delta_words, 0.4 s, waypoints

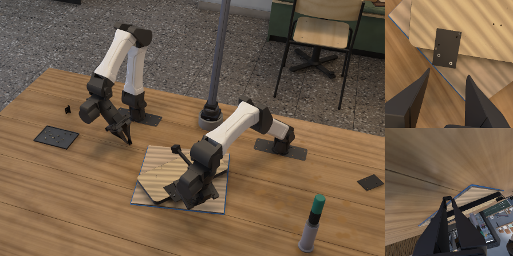R -233 1113 1250, 59 74 -34, 70 -25 67, 13. L -9 1065 970, -21 95 23, 86 7 51, 63. Camera 1150, 1 64 77, 100 -1 0

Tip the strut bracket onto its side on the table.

R right 1 up 2 away 10 tipaway 22 cw 20 tipright 7 close 10 L right 79 up 54 near 26 tipnear 12 cw 9 tipleft 5
